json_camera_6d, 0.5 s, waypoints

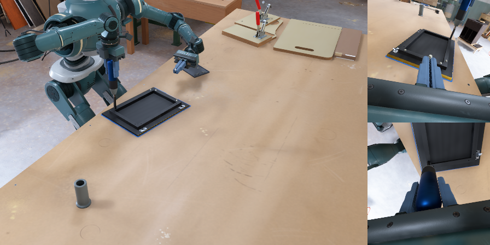R -285 -199 1657, -3 82 57, 78 37 -50, 35. L -33 -236 1894, -47 65 -60, -88 -29 38, 2. Base. Camera 991, 2 -82 -58
{"right": {"position": [-0.285, -0.199, 1.657], "rotation": [0.623, -0.428, 0.654, 0.782, 0.373, -0.500], "gripper": 0.035}, "left": {"position": [-0.033, -0.236, 1.894], "rotation": [-0.075, -0.703, -0.707, -0.879, -0.288, 0.379], "gripper": 0.002}, "base": [0.000, 0.000, 0.000]}

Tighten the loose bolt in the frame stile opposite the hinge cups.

{"right": {"position": [-0.256, -0.241, 1.666], "rotation": [0.625, -0.440, 0.645, 0.780, 0.375, -0.501], "gripper": 0.000}, "left": {"position": [-0.033, -0.236, 1.894], "rotation": [-0.075, -0.703, -0.707, -0.879, -0.288, 0.379], "gripper": 0.000}, "base": [0.000, 0.001, 0.000]}
